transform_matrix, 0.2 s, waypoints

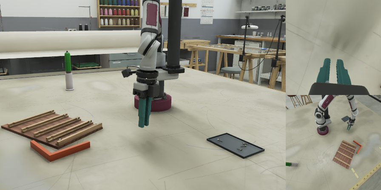R 203 315 61, 4 -4 -100, 92 39 2, 12. Camera 574 1058 379, -43 -87 -26, -90 44 0
matrix: -0.386 0.921 0.045 0.203 0.920 0.388 -0.045 0.315 -0.059 0.024 -0.998 0.061; gripper: 0.012

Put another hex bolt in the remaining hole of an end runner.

matrix: -0.352 0.934 -0.067 0.125 0.924 0.358 0.138 0.373 0.153 -0.014 -0.988 0.062; gripper: 0.011
